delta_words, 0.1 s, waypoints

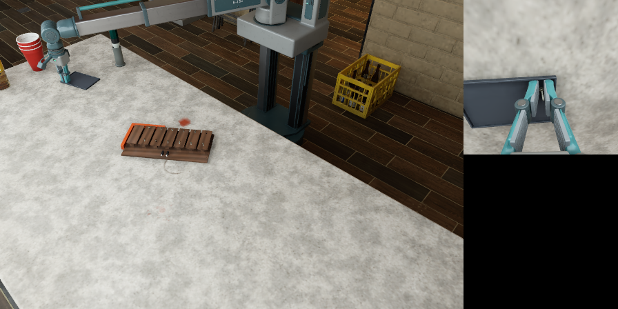R -744 918 1491, -5 100 7, -91 -7 41, 9. Base. Camera 936, 0 68 73, 100 0 0

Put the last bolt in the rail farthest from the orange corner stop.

R left 1 down 1 tipaway 0 close 9 B500499500
